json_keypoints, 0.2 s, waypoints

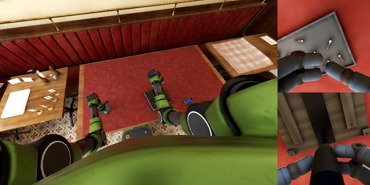R 522 -305 898, -1 1 -100, 0 100 1, 19, tips 0 -18 127, 12 20 130, -12 16 129. L 435 271 800, 12 7 -99, -85 -51 -14, 3, tips 0 10 130, 12 -9 130, -12 -9 131. Base. Camera 90 -12 1738, 44 -10 -89, -23 -97 0
{"right": {"points": [524.1, -305.8, 1018.2, 522.3, -324.3, 898.1, 522.3, -285.6, 898.4], "thumb": [0.0, -17.9, 126.9], "index": [11.5, 19.5, 129.7], "middle": [-11.5, 16.3, 128.6]}, "left": {"points": [420.3, 262.8, 919.0, 425.2, 265.3, 798.6, 444.6, 276.8, 801.8], "thumb": [0.0, 10.5, 129.6], "index": [11.5, -9.4, 130.5], "middle": [-11.5, -9.4, 130.8]}, "base": [0.0, 0.0, 0.000]}

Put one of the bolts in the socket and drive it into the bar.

{"right": {"points": [522.7, -306.0, 1006.9, 520.8, -317.0, 886.9, 520.9, -292.9, 887.1], "thumb": [0.0, -0.4, 115.5], "index": [11.5, 3.4, 121.9], "middle": [-11.5, 3.9, 122.8]}, "left": {"points": [421.2, 262.1, 918.6, 426.0, 264.8, 798.2, 445.3, 276.2, 801.4], "thumb": [0.0, 10.2, 130.0], "index": [11.5, -9.5, 130.4], "middle": [-11.5, -9.9, 130.8]}, "base": [0.0, 0.1, 0.000]}
